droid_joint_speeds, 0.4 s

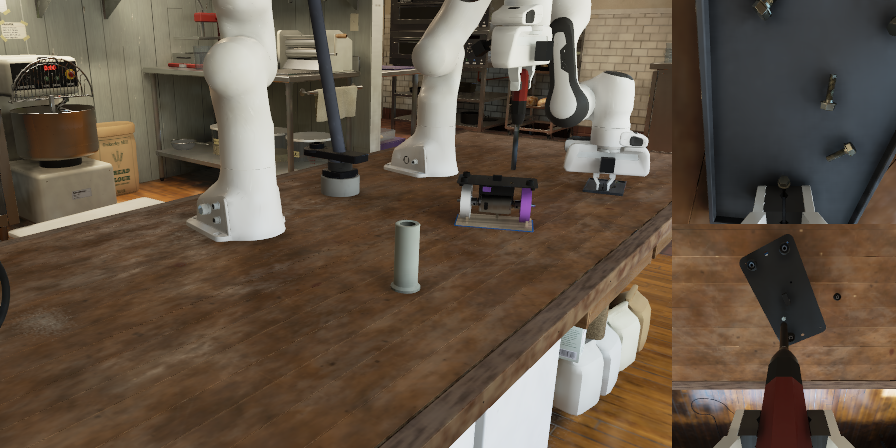R joints 35 2 8 122 0 57 43, 460 10 298, 0 0 -100, 0 100 0, 27. L joints -16 26 4 141 -9 12 -73, 514 449 15, 0 1 -100, 93 37 0, 2. Camera 974 -1153 396, -62 72 -30, 76 65 0

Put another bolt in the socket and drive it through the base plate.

[0.00, 0.00, 0.00, 0.00, 0.00, 0.00, 0.00, 1.00, -0.01, -0.08, 0.02, 0.03, 0.02, 0.05, 0.01, 0.96]
